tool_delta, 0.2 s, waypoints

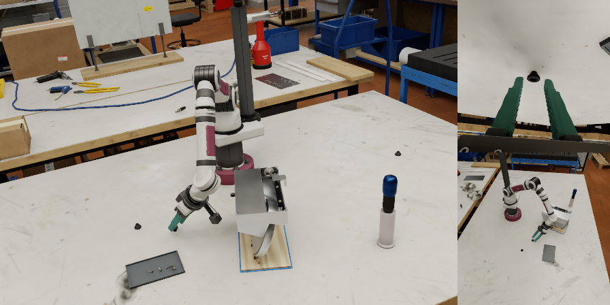R -235 784 1124, -49 78 39, -62 0 -78, 32. Camera 818, -4 45 89, 99 10 0

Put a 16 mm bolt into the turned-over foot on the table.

R516557464506527489494
